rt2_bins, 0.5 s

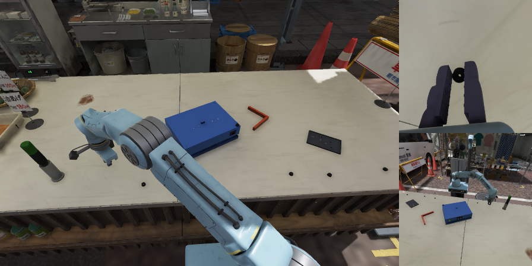R 502 532 70, -7 8 -99, 70 71 1, 16. Base. Camera 20 180 705, 69 -4 -72, -6 -100 0

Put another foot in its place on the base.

0 128 129 137 114 115 127 215 128 128 128
